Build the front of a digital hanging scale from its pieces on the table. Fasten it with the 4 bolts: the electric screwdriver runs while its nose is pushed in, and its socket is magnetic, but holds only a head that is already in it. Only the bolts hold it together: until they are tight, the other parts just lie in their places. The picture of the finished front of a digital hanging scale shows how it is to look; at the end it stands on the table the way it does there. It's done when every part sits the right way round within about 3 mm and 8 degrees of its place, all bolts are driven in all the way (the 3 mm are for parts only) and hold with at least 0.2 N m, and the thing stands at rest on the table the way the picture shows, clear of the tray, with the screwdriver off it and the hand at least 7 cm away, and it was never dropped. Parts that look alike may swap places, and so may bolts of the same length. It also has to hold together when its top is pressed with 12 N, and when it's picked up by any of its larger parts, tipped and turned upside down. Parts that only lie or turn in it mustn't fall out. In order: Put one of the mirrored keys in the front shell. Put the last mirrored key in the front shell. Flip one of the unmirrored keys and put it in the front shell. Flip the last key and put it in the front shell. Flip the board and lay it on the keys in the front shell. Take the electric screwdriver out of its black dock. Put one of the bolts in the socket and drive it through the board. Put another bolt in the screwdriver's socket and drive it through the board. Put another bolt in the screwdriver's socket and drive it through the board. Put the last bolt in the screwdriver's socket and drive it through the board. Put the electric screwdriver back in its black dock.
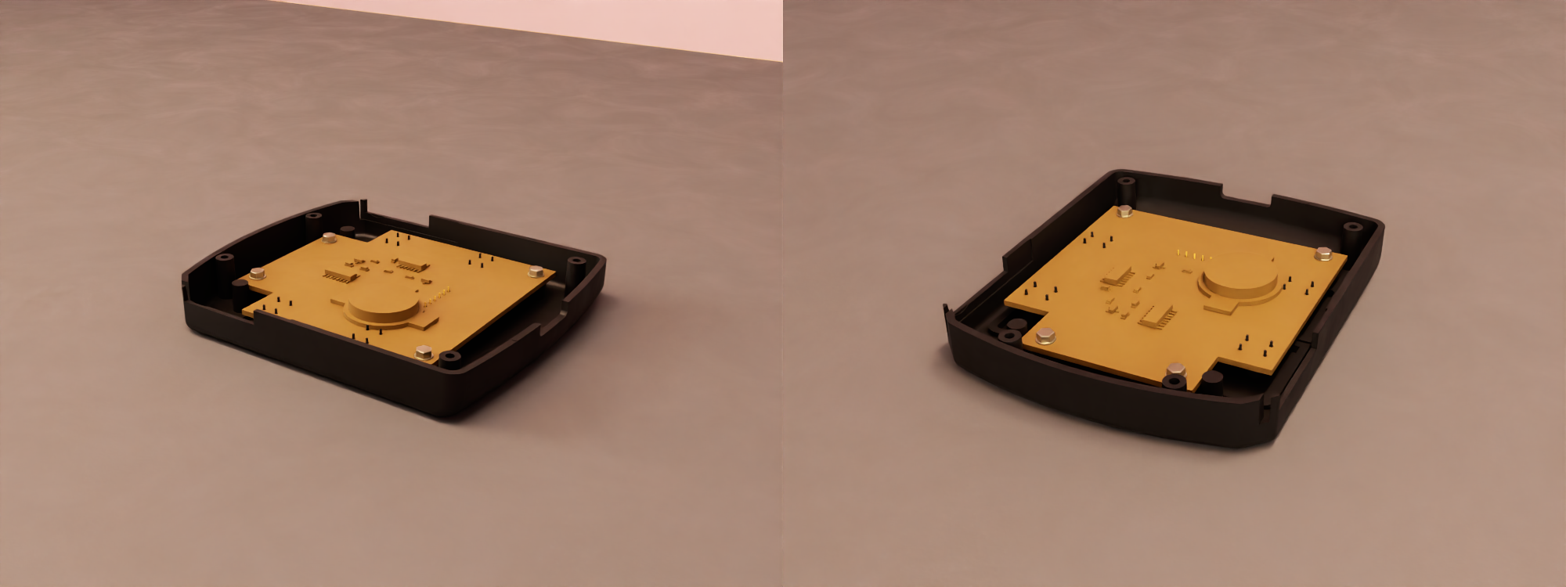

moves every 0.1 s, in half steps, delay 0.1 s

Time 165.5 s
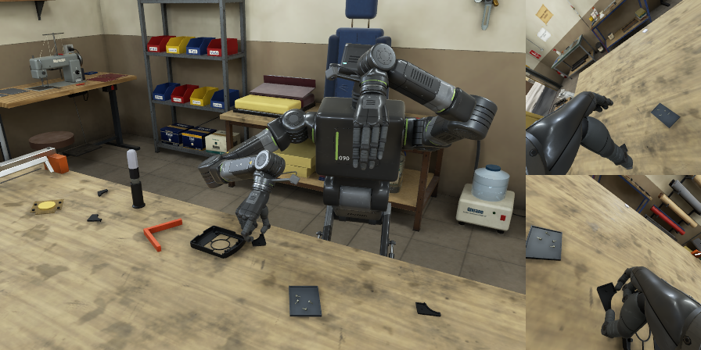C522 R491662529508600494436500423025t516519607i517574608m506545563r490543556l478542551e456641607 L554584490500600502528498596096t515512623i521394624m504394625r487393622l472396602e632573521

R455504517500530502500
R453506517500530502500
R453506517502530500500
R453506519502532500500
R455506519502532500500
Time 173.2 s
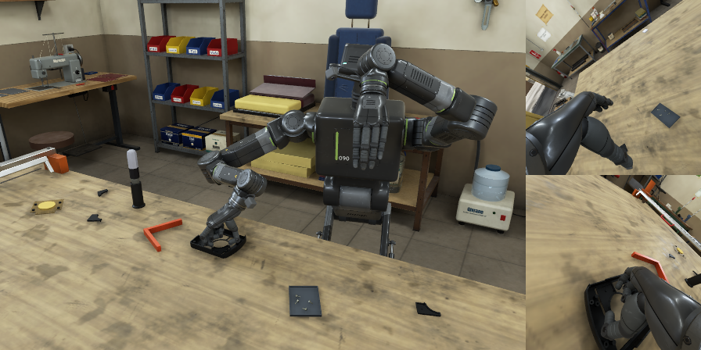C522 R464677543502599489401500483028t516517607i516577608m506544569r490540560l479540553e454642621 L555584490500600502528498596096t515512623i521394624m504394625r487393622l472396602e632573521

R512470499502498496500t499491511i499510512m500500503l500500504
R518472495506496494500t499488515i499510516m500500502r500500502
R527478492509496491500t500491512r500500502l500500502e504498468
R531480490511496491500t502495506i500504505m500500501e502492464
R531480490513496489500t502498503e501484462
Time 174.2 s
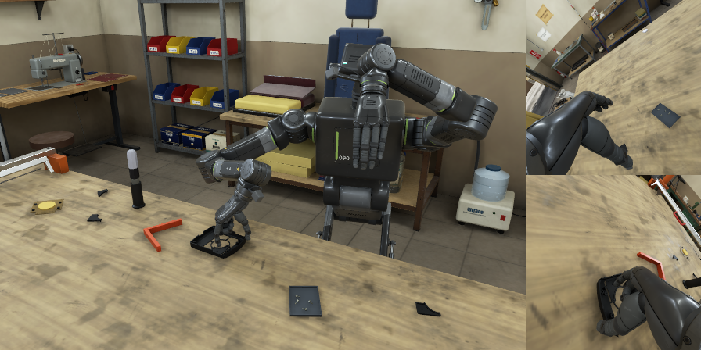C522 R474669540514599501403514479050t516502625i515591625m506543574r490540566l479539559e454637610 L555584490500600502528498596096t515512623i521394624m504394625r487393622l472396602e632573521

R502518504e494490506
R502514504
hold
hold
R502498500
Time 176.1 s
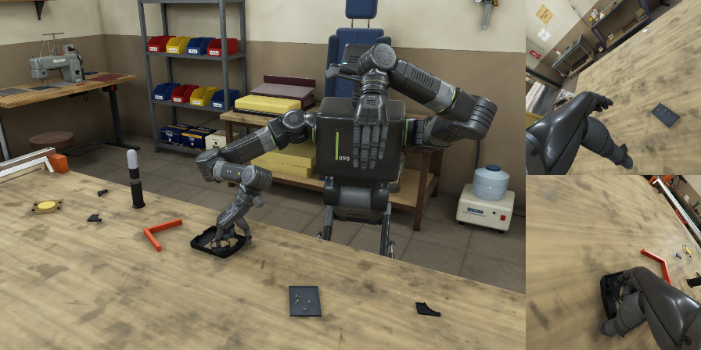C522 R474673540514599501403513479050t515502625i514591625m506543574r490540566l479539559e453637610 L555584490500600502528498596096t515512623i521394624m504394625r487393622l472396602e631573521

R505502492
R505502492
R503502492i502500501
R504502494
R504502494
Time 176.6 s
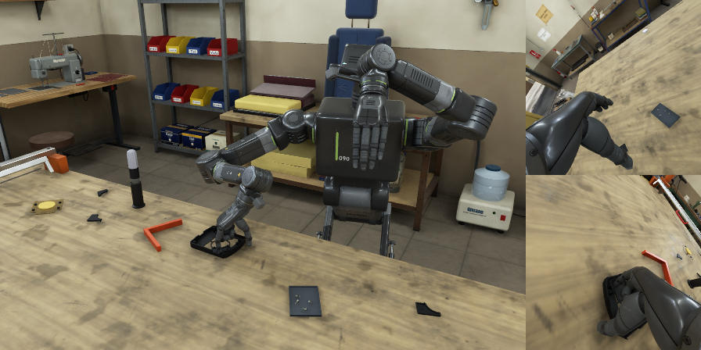C522 R474674538514599501403514479050t515502625i514591625m506543574r490540566l479539559e454637608 L554584490501600502528498596096t515512623i521394624m504394625r487393622l472396602e631573521

R504502494
R504502494i502500500
hold
hold
R502502500
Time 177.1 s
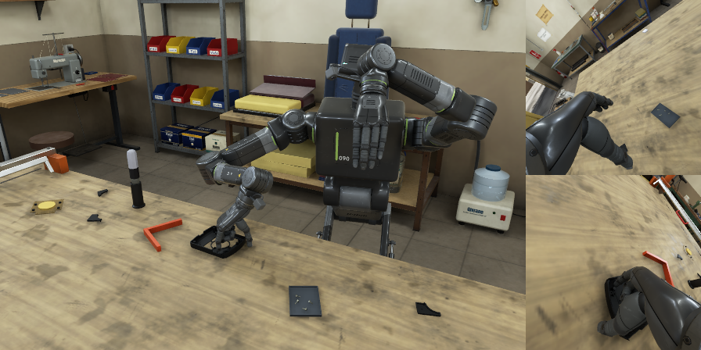C522 R475674537514599501403514479050t515502625i515592625m506543574r490540566l479539559e454638607 L555584490500600502528498596096t515512623i521394624m504394625r487393622l472396602e631573521

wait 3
Re524548500
hold
Ri501499500
hold
R502496502
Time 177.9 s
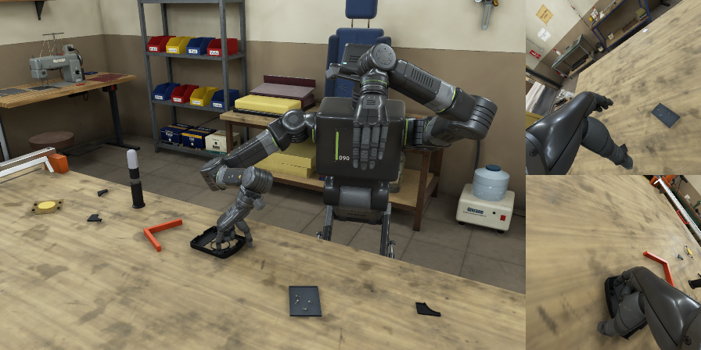C522 R475674536514599501403514479050t515502625i516592625m506543574r490540566l479539559e457644607 L555584490500600502528498596096t515512623i521394624m504394625r487393622l472396602e632573521

R502490502i500498500e494486498
R498478504t500503498i499493491e488474497
R494470506t500508492i499488483e484464501
R483470515t501512484e479460515
R472474524t501512493i500498503r500500499e476454530
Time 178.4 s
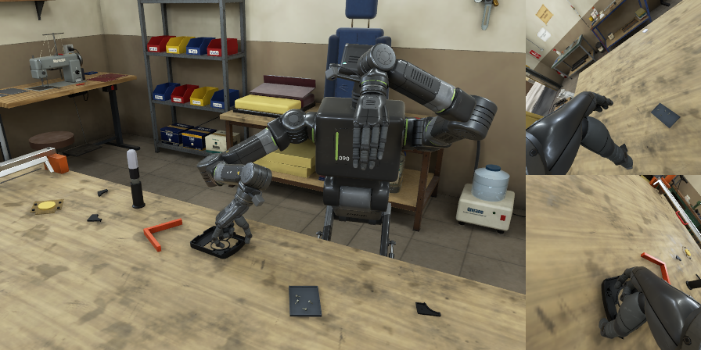C522 R474670537514599501403514479038t515509620i515580612m506543574r490540566l479539559e455640607 L555584490500600502528498596096t515512623i521394624m504394625r487393622l472396602e632573521

R470482530t501517494i502488498m500500497r500500497l500500498
R476486524t501522492i504478489e482466531
R487492515t502523489i505476483m500500497r500500497l501500497
Rt500488498i499512500m500500503r500500502l500500502
Rt499479502i497520506m500500502r500500502l500500502
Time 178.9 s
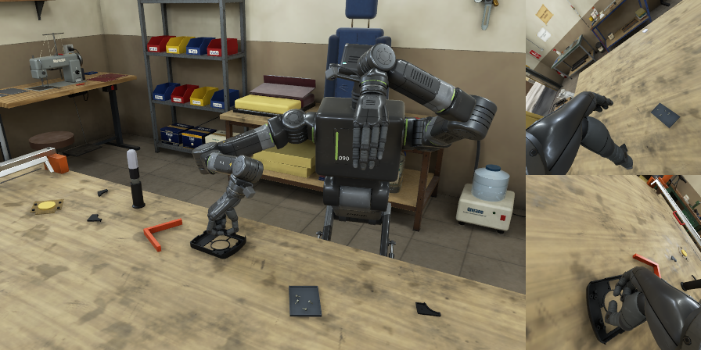C522 R468667542514599501403514479000t517537605i520557601m506543571r490540563l479539557e450631614 L554584490501600502528498596096t515512623i521394624m504394625r487393622l472396602e632573521

Rm500500502
R502498502m500500501r500500501l500500501
Ri499502500
hold
hold
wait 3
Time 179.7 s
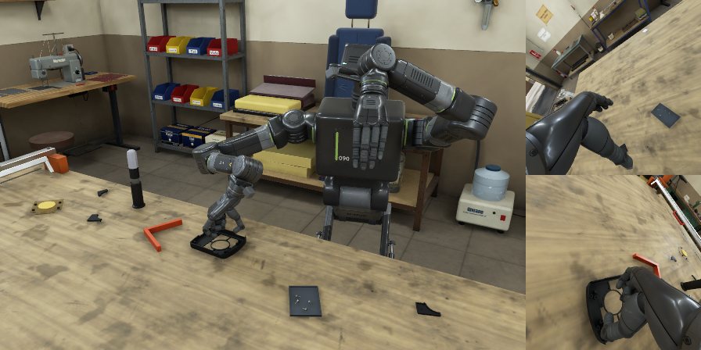C522 R468667542514599502403514479031t516515608i516579608m506543574r490540566l479539560e450631614 L555584490500600502528498596096t515512623i521394624m504394625r487393622l472396602e632573521

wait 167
Li499500500m500510500r500504501
Li497500500m500534493r500524499l501512505
Li495500500m501554471r501557481l504543504
Li495500500m502547457r502558455l507562480
Lm502525463r503536451l505548456
Lm501507481r501510469l502520458
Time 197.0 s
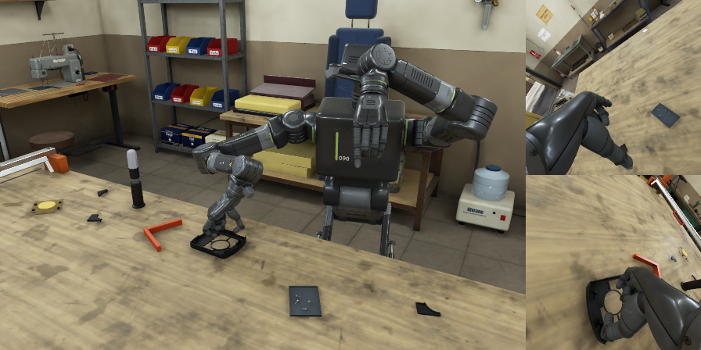C522 R468667542514599502403514479031t516515608i516579608m506543574r490540566l479539560e450631614 L555584490500600502528498596075t515512623i516395624m505449597r489451601l476442604e632573521

Lm500502493l500502479
Lm500500495r500500495l501500494
Lr501500498l501499498
Lr500500498l501500498
Ll500499499
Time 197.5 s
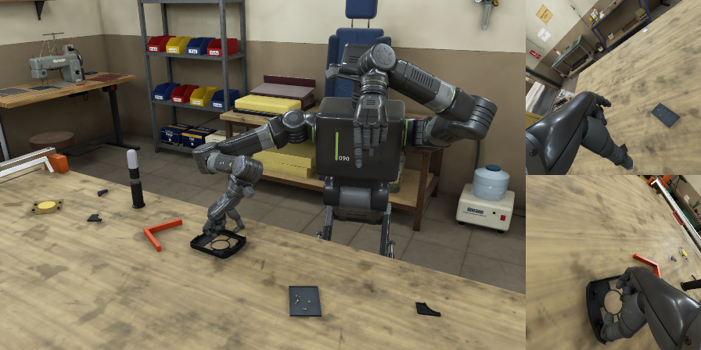C522 R468667542514599502403514479031t516515608i516579608m506543574r490540566l479539560e450631614 L555584490500600502528498596072t515512623i515395624m506456575r490461568l479462561e632573521

Ll500499499
Lr500499499
Ll500500499
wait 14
Lt500498501i500506502
L508506499500498500500t500493502i500513502
L514516497500494502500t500488501i500516498
L527536492500488502500t500487500i500511495
L537550486500484504500t500491500i500509488
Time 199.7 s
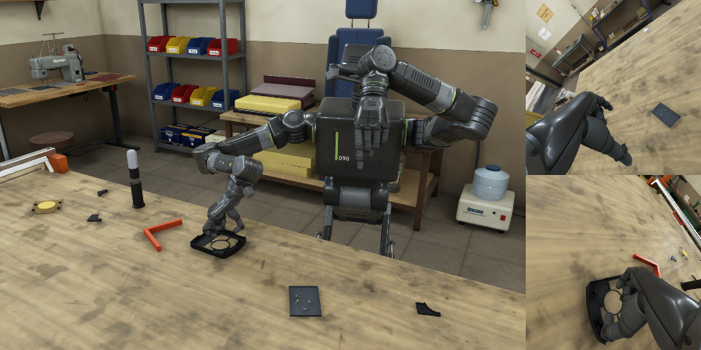C522 R468667542514599501403514479031t516515608i516579608m506543574r490540566l479539560e450631614 L555585490500600502527498596059t515506625i515409625m506456575r490460566l478461560e633574521

L550570479500480504500i500506490
L556582474502476504500t500498497i500504493
L560592470502472504500t500494492i500503494
L558592470500472504500t501489483
L556592474500472504500t501487493i501505499m500500499r500500499
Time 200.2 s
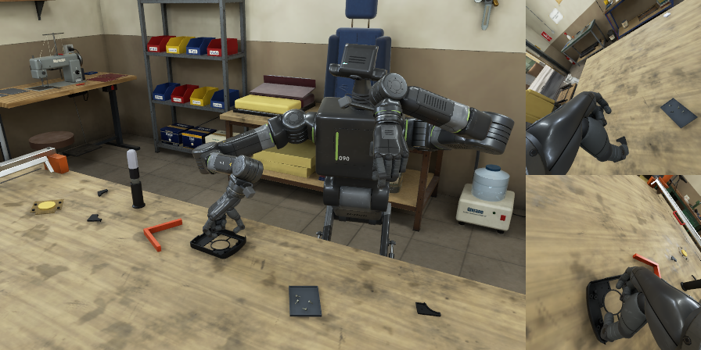C522 R468667542514599502403514479031t516515608i516579608m506543574r490540566l479539560e450631614 L566602485497600502509498600041t515494622i515420611m506456575r490460566l478461560e644584518

L558594474500472504500t500484500i502514495m500500497r500500497l501499498
L560596476500472504500t501478499i503521491l501500497
L564596478500472504500t499508499i499495500m500500501r500500501l500500501
L566596478500472504500t500512494m500500502l500500502
L562594478498474506500i498486504l500500502
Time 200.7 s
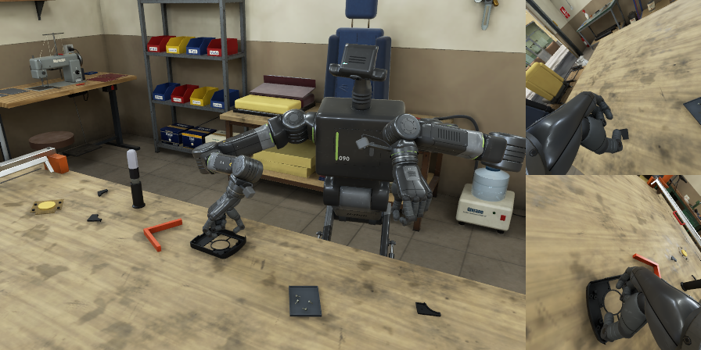C522 R468667542514599502403514479031t516515608i516579608m506543574r490540566l479539560e450631614 L578623479493600501488498599009t516470614i518437603m506456572r490460564l479461557e656596517

L556596476498474506500t500504495
L552592475498474504500
L552596473500472504500
L554598476500472504500
L548592479498474504500
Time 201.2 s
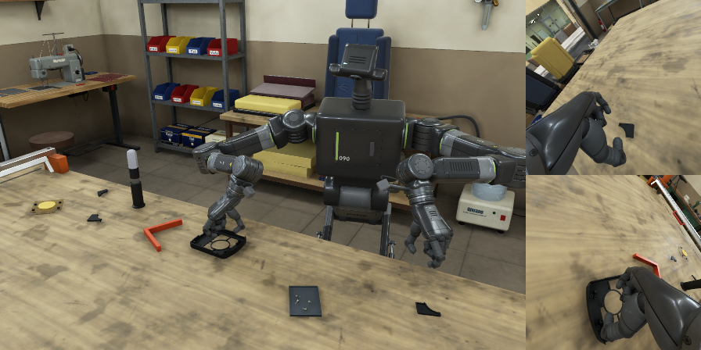C522 R468667542514599502403514479031t516515608i516579608m506543574r490540566l479539560e450631614 L593649472489599498464498593032t516485608i516421608m506456574r490460566l479461560e665608519

L539580485498478504500
L525560490498484504500
L518544495498488502500
L510522501
hold
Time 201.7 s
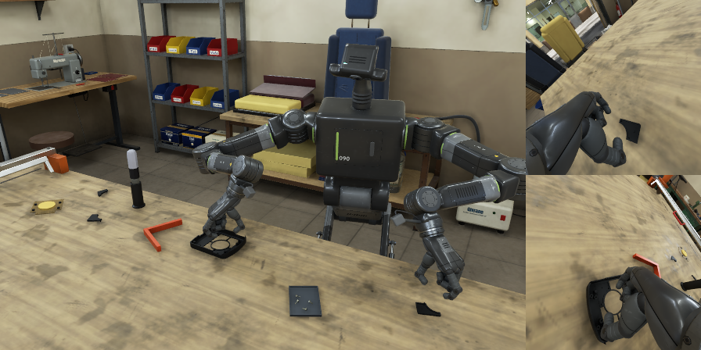C522 R468667542514599502403514479031t516515608i516579608m506543574r490540566l479539560e450631614 L601667468487599495449498586032t516485608i516421608m506456574r490460566l479461560e668616521

hold
L500498500
hold
hold
L502498502
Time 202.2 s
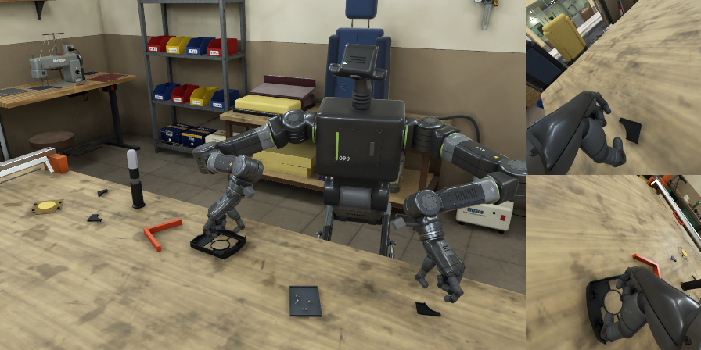C522 R468667542514599502403514479031t516515608i516579608m506543574r490540566l479539560e450631614 L602669468487599494449498586032t516485608i516421608m506456574r490460566l479461560e668617521

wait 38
L500500500
L498508498
L496520498
L494532496
L492536495
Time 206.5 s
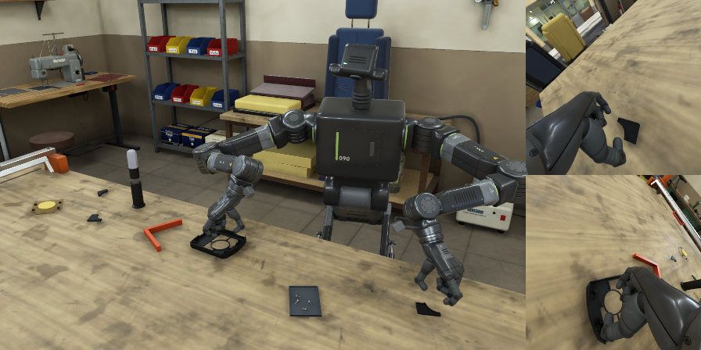C522 R468667542514599502403514479031t516515608i516579608m506543574r490540566l479539560e450631614 L601671468487599494449498586032t516485608i516421608m506456574r490460566l479461560e667618521

L494532496
L498526500
L500518502
L500512502
hold
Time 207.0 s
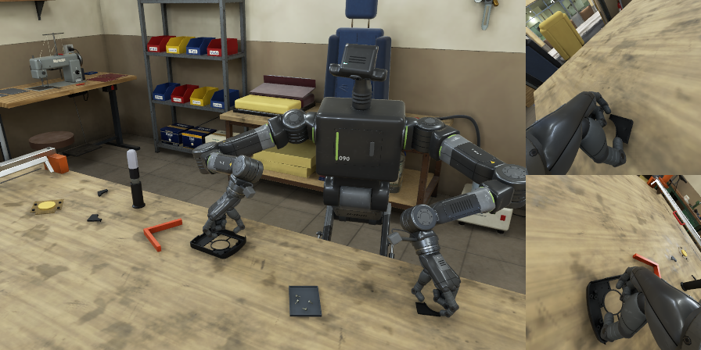C522 R468667542514599502403514479031t516515608i516579608m506543574r490540566l479539560e450631614 L600678467487599494449498586032t516485608i516421608m506456574r490460566l479461560e666621521

L502500502
hold
Lt500496499i500504499
Lt500495499
hold
Lt501496499i501504500
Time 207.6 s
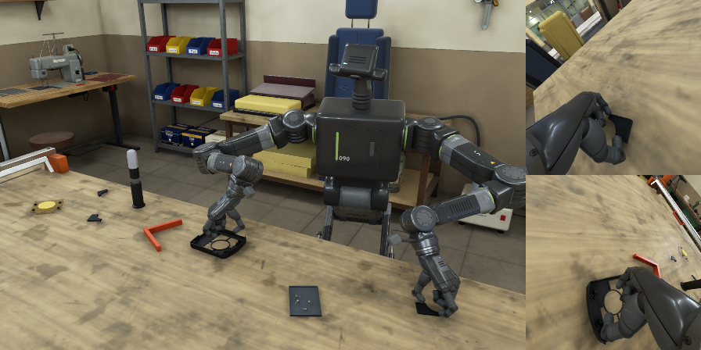C522 R468667542514599502403514479031t516515608i516579608m506543574r490540566l479539560e450631614 L600679467487599494449498586026t516481607i516425608m506456574r490460566l479461560e665622521

Lt500499499i500502499
Lt500497499i500504499m500500497r500500497l500500498
Ll501500497
Lt500496499m500500497r500500497
Lt501495499i501504499m500500497r500500497l501499497
Li501505499m500500497r500500497
Lm500500497r500500497l500500498
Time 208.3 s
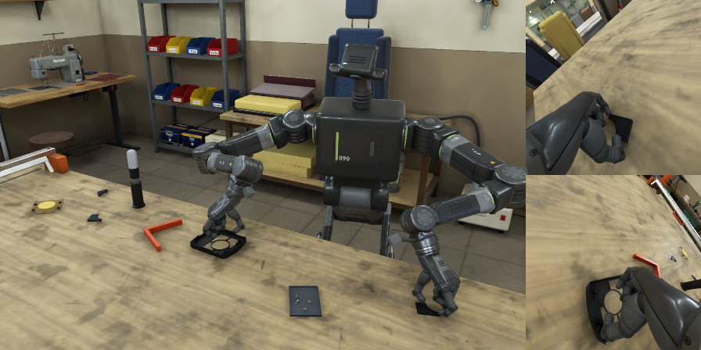C522 R468667542514599502403514479031t516515608i516579608m506543574r490540566l479539560e450631614 L600679467487599494449498586025t516481606i516426607m506456570r490460562l479461556e665621521

Lt500495499m500500497r500500497l500500498
Lm500500497l500500498
Lm500500497r500499498l500499498
Lm500500497r500499498l500499498
Lm500499498
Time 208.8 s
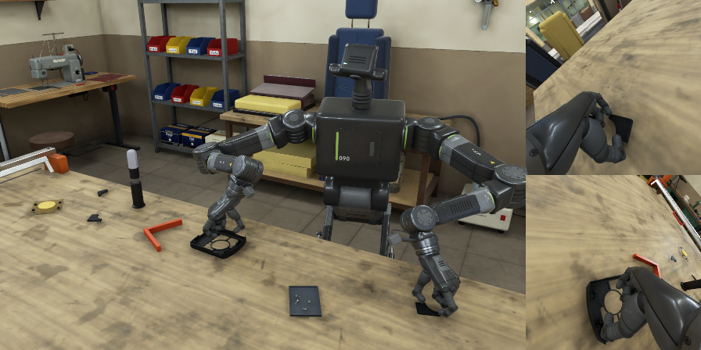C522 R468667542514599502403514479031t516515608i516579608m506543574r490540566l479539560e450631614 L600679467487599494449498586025t517481607i517426607m506456565r490460558l479460553e666621521

Lr500499499l500499499
hold
Lr499499499
Lr499499499
Lr500498499
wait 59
Lt499496499
hold
hold
hold
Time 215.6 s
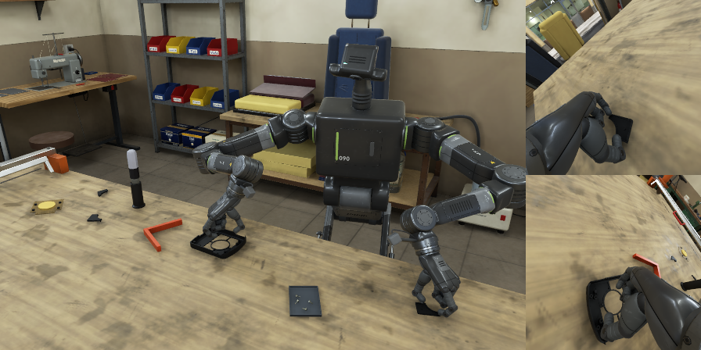C522 R468667542514599502403514479031t516515608i516579608m506543574r490540566l479539560e450631614 L600679467487599494449498586026t516481607i517426607m506455563r490457556l478458551e665621521

hold
hold
hold
hold
hold
hold
hold
hold
hold
hold
hold
hold
hold
hold
hold
hold
Lt500496499
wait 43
Lt501496499
hold
hold
hold
hold
hold
hold
hold
hold
hold
hold
hold
hold
hold
Lt500496499
hold
hold
hold
hold
hold
hold
hold
hold
hold
hold
hold
hold
hold
hold
hold
hold
hold
hold
hold
hold
hold
hold
L500498502
L500496502
L498490504502504500500
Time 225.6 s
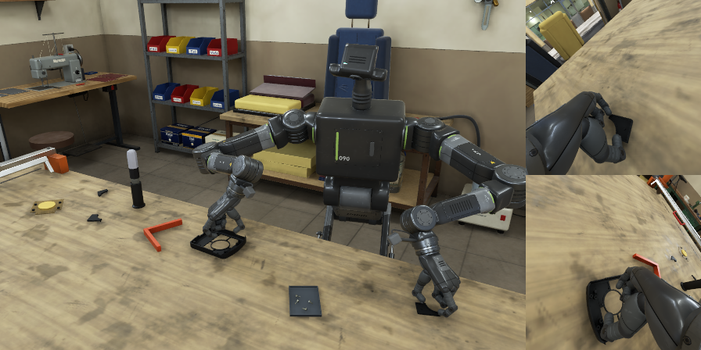C522 R468667542514599502403514479031t516515608i516579608m506543574r490540566l479539560e450631614 L600678467487599494449498586026t517481607i517426607m506455563r490457556l478458551e665621521

L493486508500508500500i501505498
L487484511500516500500
L481490517500522500500
L474492522500526500500
L472496526500528502500
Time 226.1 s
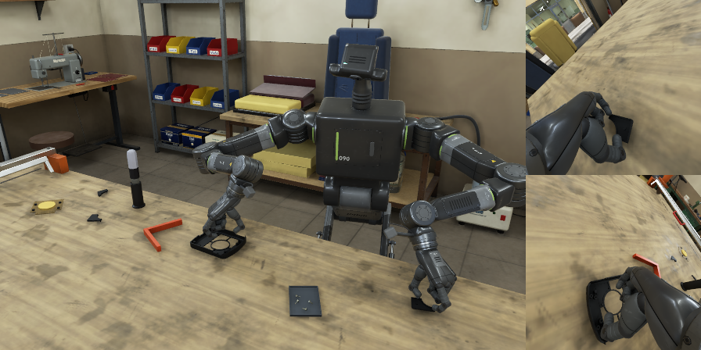C522 R468667542514599501403514479031t516515608i516579608m506543574r490540566l479539560e450631614 L597676469487599496457498590026t517481607i517426607m506455563r490457556l478458551e666620521

L470498526500530502500
L470498526500530500500
L470498526500530500500
L470498524500530500500
L470498524500530502500
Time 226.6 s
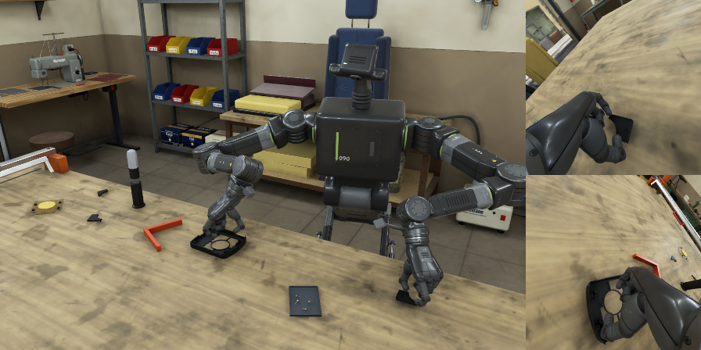C522 R468667542514599502403514479031t516515608i516579608m506543574r490540566l479539560e450631614 L589676475486599500482498598026t517481607i517426607m506455563r490457556l478458551e667620521

L470498524500530502500
L470500524500532500500
L472502524500530500500
L470500526500530500500
L472498528500530500500
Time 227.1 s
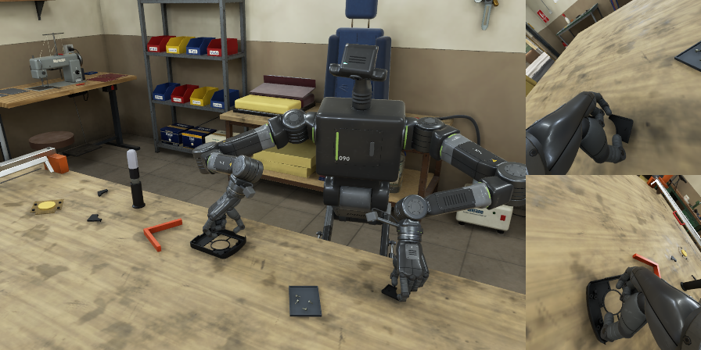C522 R468667542514599502403514479031t516515608i516579608m506543574r490540566l479539560e450631614 L582677481486599503507498600026t517481607i517426607m506455563r490457556l478458551e667620521

L470496528500532500500
L470496526500530502500
L470496522500530502500
L472496522500530502500
L472496524500530500500
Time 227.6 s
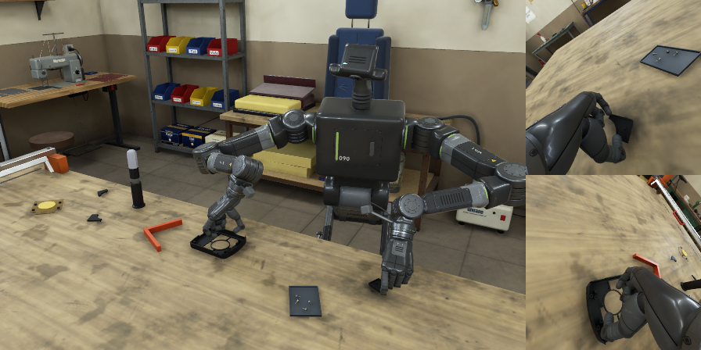C522 R468667542514599502403514479031t516515608i516579608m506543574r490540566l479539560e450631614 L574676487487599506532498595026t517481607i517426607m506455563r490457556l478458551e667620521

L472496526500530500500
L472498526500530500500
L472500524500530500500
L472500524500530500500
L470498524500530502500
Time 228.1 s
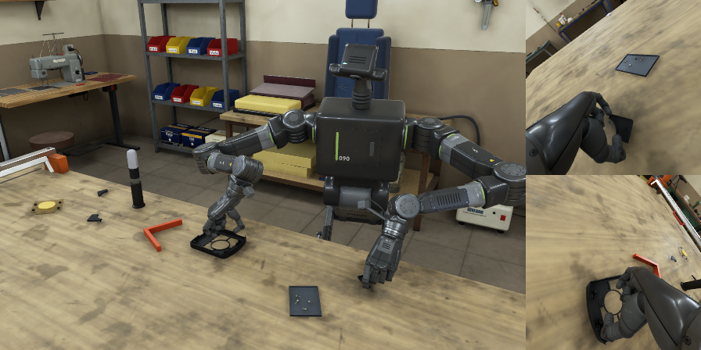C522 R468667542514599502403514479031t516515608i516579608m506543574r490540566l479539560e450631614 L567676493490599510555498584026t517481607i517426607m506455563r490457556l478458551e665619520

L470496524500530502500
L468496526500530502500
L468496526500530500500
L470498526500530500500
L472498524500530500500e476488492
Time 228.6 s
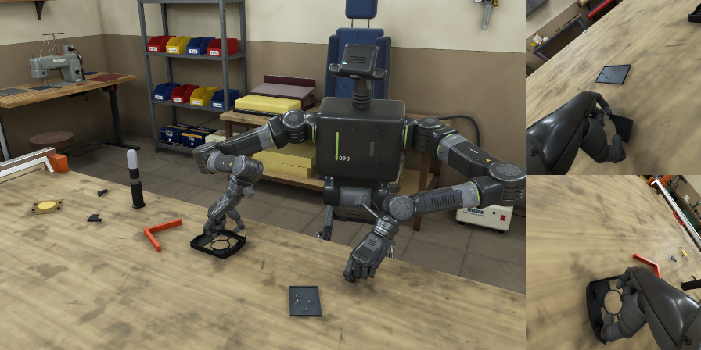C522 R468667542514599502403514479031t516515608i516579608m506543574r490540566l479539560e450631614 L559676498492599512574498567026t517481607i517426607m506455563r490457556l478458551e661619518

L472500526500530500500
L472498524500530500500
L470500526500530500500
L472500522500526502500
L477502518500522502500
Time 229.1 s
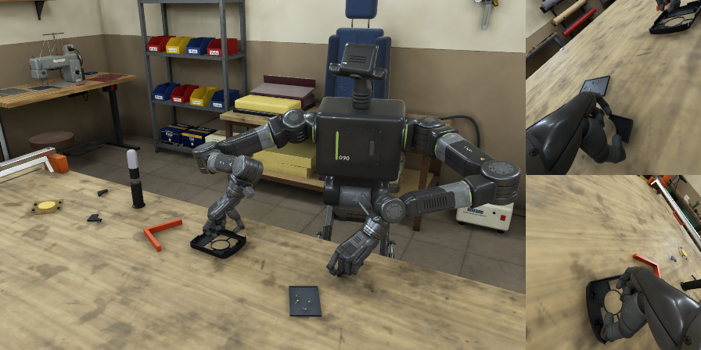C522 R468667542514599502403514479031t516515608i516579608m506543574r490540566l479539560e450631614 L552677504496599513588498547026t517481607i517426607m506455563r490457556l478458551e655617517

L485506511500514500500
L494508506500508500500
L500508502
hold
L502500500
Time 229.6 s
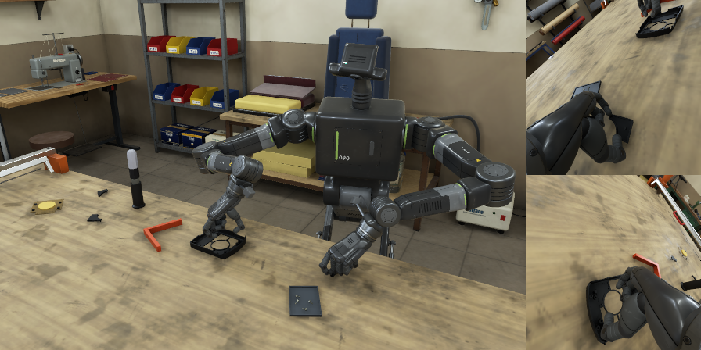C522 R468667542514599502403514479031t516515608i516579608m506543574r490540566l479539560e450631614 L549678506497599514592498538026t517481607i517426607m506455563r490457556l478458551e651618516

L502500500
hold
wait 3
Li500505499
hold
hold
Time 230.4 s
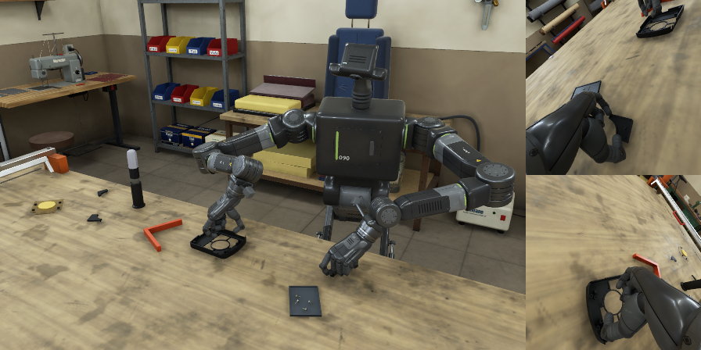C522 R468667542514599502403514479031t516515608i516579608m506543574r490540566l479539560e450631614 L549679506496599514592498539026t517481607i517426607m506455563r490457556l478458551e651618516

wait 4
Lt499498500i500503500
Lt500501500i500501500
Lt499501500i500499500
Lt499502500i500498500
Lt499502501i500497500
Lt500503501i499497500
Li499497501m500500501r500501501l500500501
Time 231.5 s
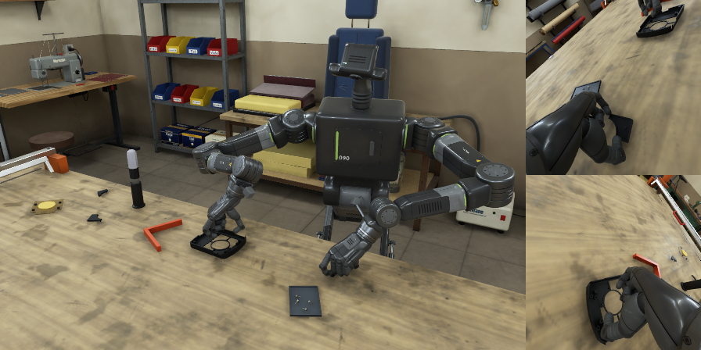C522 R468667542514599502403514479031t516515608i516579608m506543574r490540566l479539560e450631614 L549679506496599514592498539029t516483607i516424607m506455563r490457556l478458551e651618516

Lm500501505r500502504l501502503
Lm500500506r500501503l501503504
Lm500500506r500501506l501502506
Lm500500505
Lm500501505
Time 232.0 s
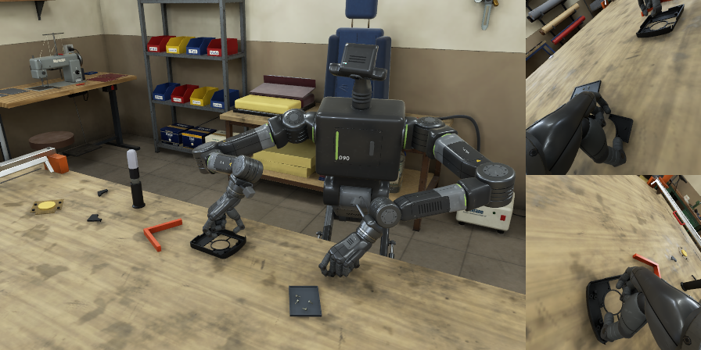C522 R468667542514599502403514479031t516515608i516579608m506543574r490540566l479539560e450631614 L549679506496599514592498539032t516485608i516421608m506455570r490459562l479461557e651618516

L504492502r500500502l500500502
L504482500r500500502
L504468500
L504456500r500501501
L504452500r500501501
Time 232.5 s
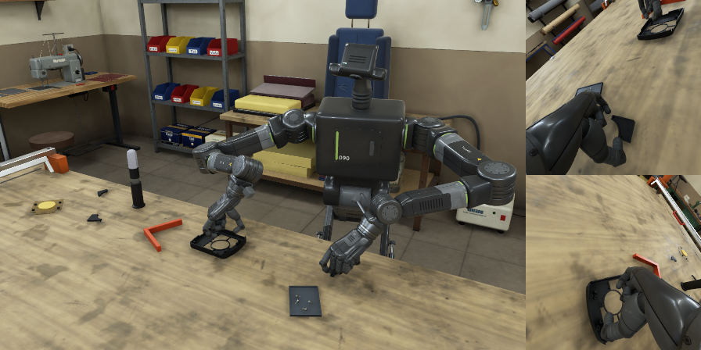C522 R468667542514599502403514479031t516515608i516579608m506543574r490540566l479539560e450631614 L549676506496599514592498539031t516485608i516421608m506456574r490459565l479461559e652617516

L504458500
L504474500
hold
L502494500
hold
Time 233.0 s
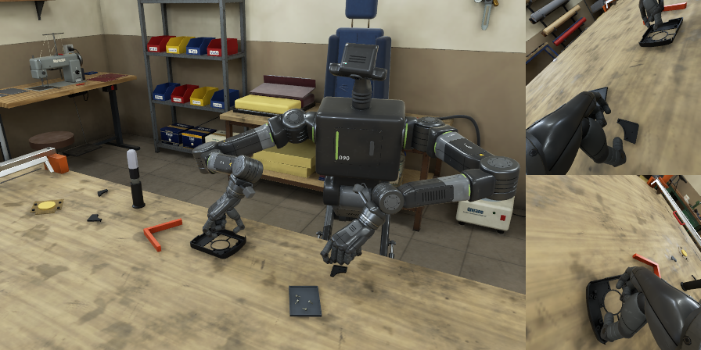C522 R468667542514599502403514479031t516515608i516579608m506543574r490540566l479539560e450631614 L550669506496599514592498539031t516485608i516421608m506456574r490460566l479461559e653613516

L502498502
hold
hold
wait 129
L502496502502500500500
R504496500500496500500 L502490502508496505500
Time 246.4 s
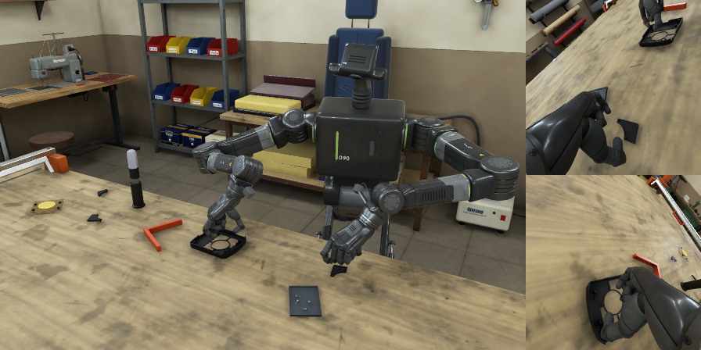C522 R468667542514599502403514479031t516515608i516579608m506543574r490540566l479539560e450631614 L550668506496599514592498539031t516485608i516421608m506456574r490460566l479461559e653613516

R506494498500492502500 L502484506517490509500
R508490497500484502500 L503474508533480516500
R511488493498480502500 L503462512549472523500
R513484489498472500500 L505450510562462528500
R515484487498468502500 L507442511570458533500
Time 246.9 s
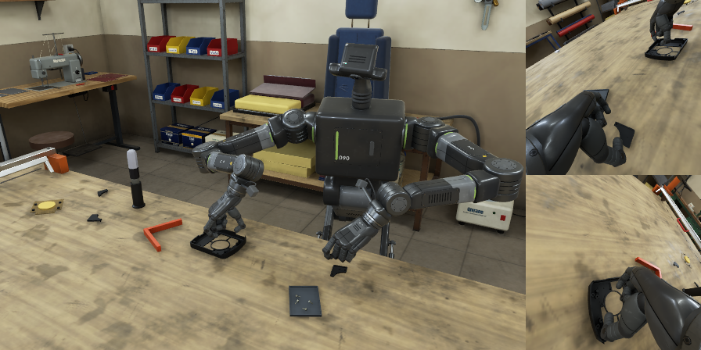C522 R469666541514599503405514470031t516515608i516579608m506543574r490540566l479539560e450630615 L549664508485594532588498548031t516485608i516421608m506456574r490460566l479461559e657615517

R519484483498462502500 L508436503574456533500
R523486482496458502500 L508436497574456533500e543524519
R523488480496456500500 L511434489576456533500
R523490480496456500500 L515434487576456533500
R524490478496456500500 L517434481576456531500
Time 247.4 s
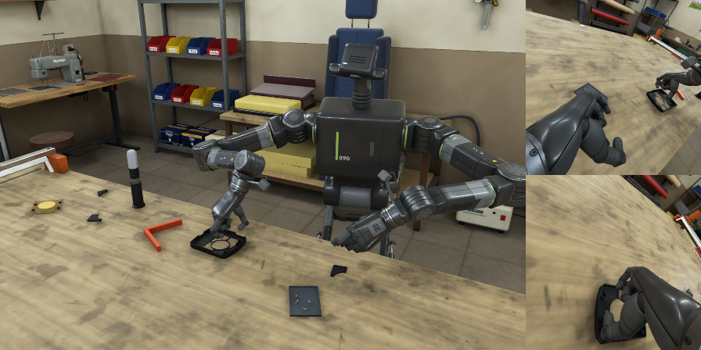C522 R473663537512599504417512445031t516515608i516579608m506543574r490540566l479539560e450629615 L550651509450559563570484570031t516485608i516421608m506456574r490460566l479461559e667621521

R528490478496456500500 L522434477578456531500
R528492478496456500500 L526436474578458531500
R527494480496456500500e498494498 L530440470578458533500
R525494480496456500500 L532444464576460533500e538500525
R525494482496458500500 L533450458576460531500
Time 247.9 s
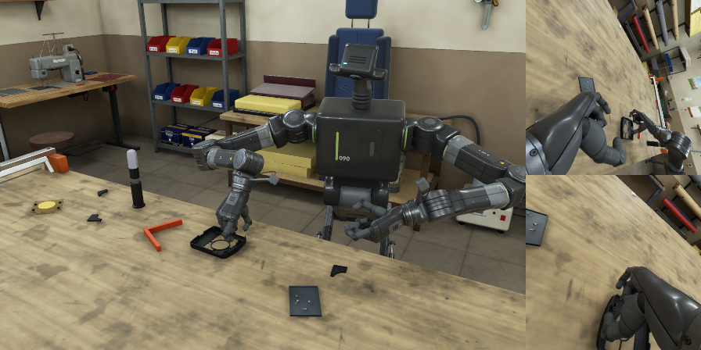C522 R478662532510599506443511419031t516515608i516579608m506543574r490540566l479539560e449628615 L553634503418500558551453572031t516485608i516421608m506456574r490460566l479461559e677625528

R525492482496456498500 L535454454578460531500
R525496482496456498500 L539462457578460533500
R523496480496456498500 L545466455578460535500
R523498480496456498500 L549470455578460535500
R523498480498456498500 L553478455578462535500
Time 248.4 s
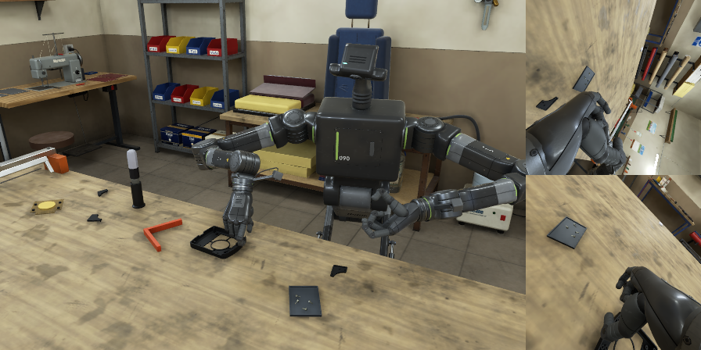C522 R484661526508599507479509403031t516515608i516579608m506543574r490540566l479539560e450628615 L563621491414450506547424545031t516485608i516421608m506456574r490460566l479461559e685622533

R525496480498458498500 L555486456576464535500
R525496480496458498500 L555494456576464535500
R525496480496458498500 L557500458576462535500
R525498480498456498500 L561508464578462537500
R525498480498456498500 L564514468576462537500
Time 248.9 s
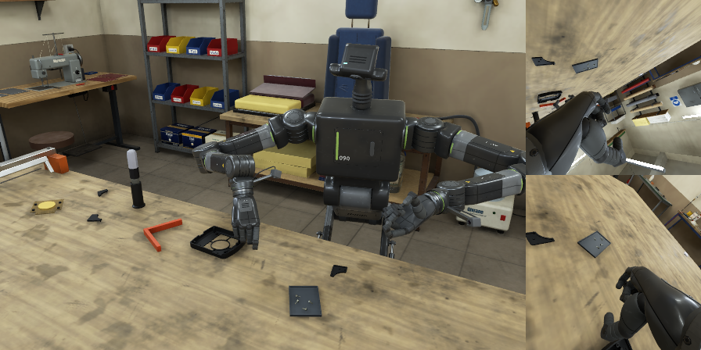C522 R489661521507599508512507401031t516515608i516579608m506543574r490540566l479539560e451630610 L574618479435442451560421513031t516485608i516421608m506456574r490460566l479461559e691616536

R525500480498456496500 L564520476576462537500
R525500480498456496500 L561526484576460537500
R525500480498456496500 L561528490576460539500
R525500482498456498500 L559526492574460539500
R525502480498456498500 L558528496574460539500
